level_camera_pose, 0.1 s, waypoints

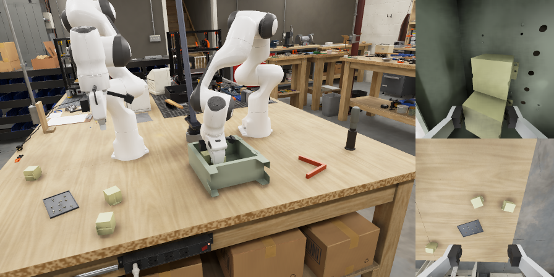R -352 263 845, 0 100 1, 33 1 -95, 62. L -16 510 1099, -13 91 40, 30 42 -86, 54. Camera 582, -2 37 93, 100 5 0
R412566461500600501533501405062 L496628525487591540530542414054

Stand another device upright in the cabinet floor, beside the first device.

R412566461500600501533501406062 L496632525486591539530542414050
